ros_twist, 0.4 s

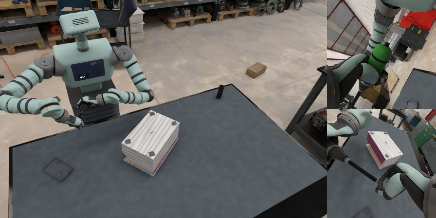R 472 -154 296, -34 -11 -94, 41 88 -25, 0, tips 15 35 90, 16 45 91, 6 38 53. L 317 -110 266, 2 -69 -73, 30 70 -65, 0, tips 12 -34 103, 17 -39 103, 4 -37 101. Base. Camera 1314 -112 1151, -64 34 -69, 42 90 5

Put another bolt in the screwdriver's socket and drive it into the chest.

right_twist: {linear: {x: 0.003, y: -0.001, z: -0.001}, angular: {x: 0.30, y: -0.14, z: 0.00}}
right_gripper: {position: 0.000}
right_thumb: {thumb_x: 0.000, thumb_y: 0.000, thumb_z: 0.000}
right_index: {index_x: 0.000, index_y: 0.000, index_z: 0.000}
right_middle: {middle_x: 0.000, middle_y: 0.000, middle_z: 0.000}
left_twist: {linear: {x: 0.000, y: 0.000, z: 0.000}, angular: {x: 0.00, y: 0.00, z: 0.00}}
left_gripper: {position: 0.000}
left_thumb: {thumb_x: 0.000, thumb_y: 0.000, thumb_z: 0.000}
left_index: {index_x: 0.000, index_y: 0.000, index_z: 0.000}
left_middle: {middle_x: 0.000, middle_y: 0.000, middle_z: 0.000}
cmd_vel: {linear: {x: 0.000, y: 0.000}, angular: {z: 0.000}}
